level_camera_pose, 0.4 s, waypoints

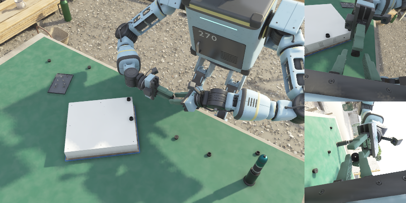R 79 878 787, 83 0 -55, 0 -100 0, 17. L 99 877 772, -73 50 47, 54 0 84, 36. Base. Camera 1819, 0 76 65, 100 0 0
R520719447583500445500400500017 L525719443427550547554500584036 B500500500

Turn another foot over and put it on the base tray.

R495725452577537449531407480000 L560726431441571539555500584036
